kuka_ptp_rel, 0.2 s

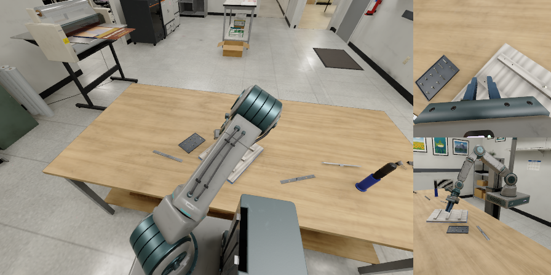R joints 129 50 30 107 0 0 143, -33 -593 87, 18 -54 -82, -97 -23 -6, 22. Torso joints 536. Base. Head -80 47. Camera -63 72 787, 12 -67 -73, -98 -17 0

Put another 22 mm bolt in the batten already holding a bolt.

PTP_REL {A1 -12.07, A2 -1.92, A3 -7.87, A4 -4.92, A5 -2.07, A6 11.78, A7 -1.35}
